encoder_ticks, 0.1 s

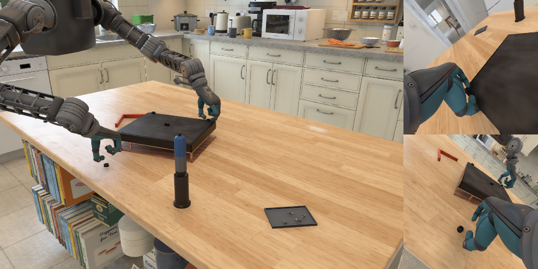R joints -15 62 -1 97 99 -63 -75, 400 -411 31, 2 3 -100, 37 93 4, 16, tips 17 25 106, 17 69 108, 6 43 74, -10 40 66. L joints 56 1 -63 54 36 -51 19, 662 -83 70, 3 -2 -100, -85 52 -3, 13, tips 18 -27 106, 17 -67 107, 7 -43 73, -10 -40 65. Torso joints 353. Base. Camera 950 -1284 521, -24 89 -38, 97 25 -1
1881,2752,2038,3154,3173,1332,1195,16,17,25,106,17,69,108,6,43,74,-10,40,66,2681,2055,1327,2666,2459,1471,2263,13,18,-27,106,17,-67,107,7,-43,73,-10,-40,65,353,0,0,2048

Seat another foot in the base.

1881,2752,2038,3154,3173,1332,1195,16,17,25,106,17,68,108,6,43,74,-10,41,66,2682,2058,1329,2672,2460,1466,2264,15,18,-26,106,17,-67,107,7,-43,73,-10,-40,66,353,0,0,2048
